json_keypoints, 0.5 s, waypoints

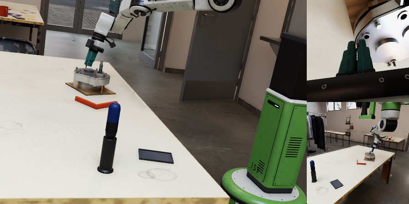R 718 -551 108, 26 11 -96, -40 92 0, 8. Base. Camera 1105 1525 553, -33 -90 -27, -94 30 17
{"arm": {"points": [686.0, -565.0, 223.1, 723.1, -564.1, 108.2, 712.1, -538.8, 108.1]}, "base": [0.0, 0.0, 0.000]}

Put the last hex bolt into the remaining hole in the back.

{"arm": {"points": [687.1, -567.6, 222.6, 722.6, -563.1, 107.7, 714.6, -544.8, 107.7]}}
